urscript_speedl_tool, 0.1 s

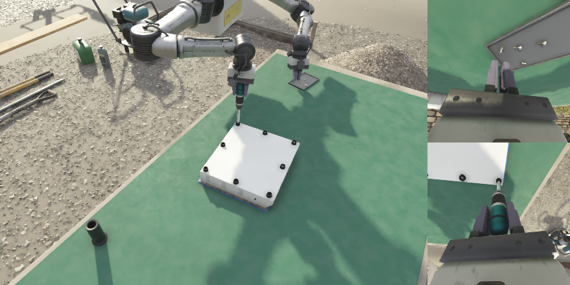R 97 645 932, 0 100 0, -98 0 20, 31. L 421 829 1314, 1 98 -21, 100 0 5, 8. Base. Camera 878, 0 70 71, 100 1 0

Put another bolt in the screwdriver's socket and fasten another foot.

speedl(in_tool([0.004, -0.001, -0.024, 0.00, 0.00, 0.00]), a=5) # right
rq_move(255) # right
speedl(in_tool([0.000, 0.000, 0.000, 0.00, 0.00, 0.00]), a=5) # left
rq_move(231) # left
set_base([0.000, 0.000, 0.00])
